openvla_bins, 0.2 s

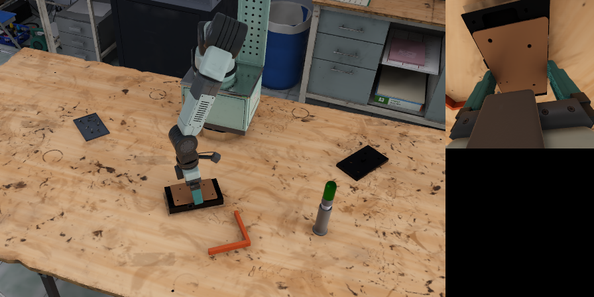R -92 135 1534, 12 73 68, -26 -64 73, 91. Camera 1161, 3 -75 -66

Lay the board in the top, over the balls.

129 128 129 129 128 128 255
